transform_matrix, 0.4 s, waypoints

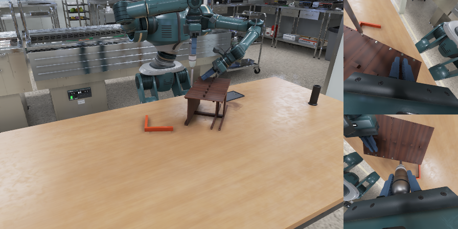R 445 -86 339, 1 1 -100, 93 -36 1, 34. L 372 34 171, -38 -67 -64, -87 50 0, 9. Base. Camera 1476 -726 621, -79 41 -45, 46 89 0
right matrix: 0.360 0.933 0.010 0.445 0.933 -0.360 0.009 -0.086 0.012 0.006 -1.000 0.339; gripper: 0.034
left matrix: -0.319 -0.868 -0.381 0.372 -0.550 0.497 -0.671 0.034 0.771 -0.004 -0.636 0.171; gripper: 0.009
base: 0.000 0.000 0.000

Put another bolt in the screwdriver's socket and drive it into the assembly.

right matrix: 0.360 0.933 0.011 0.445 0.933 -0.360 0.008 -0.085 0.011 0.007 -1.000 0.335; gripper: 0.000
left matrix: -0.320 -0.867 -0.382 0.371 -0.555 0.499 -0.666 0.034 0.768 -0.001 -0.641 0.167; gripper: 0.010
